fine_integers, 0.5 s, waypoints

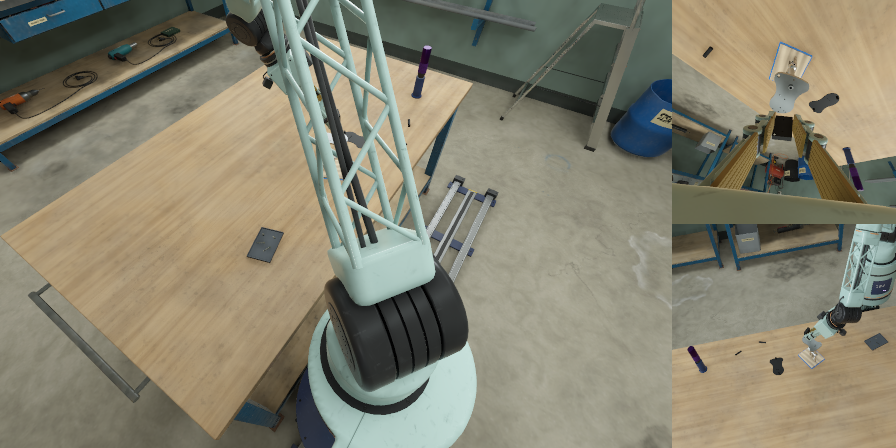R 490 -550 231, -42 -35 -84, 64 -77 0, 36. Base. Camera 19 149 825, 31 -49 -81, -84 -54 0
48958,-55002,23096,26728,9700,-7939,3558,0,0,0

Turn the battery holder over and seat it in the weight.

48720,-54819,21952,26728,9708,-7940,2393,0,39,-1
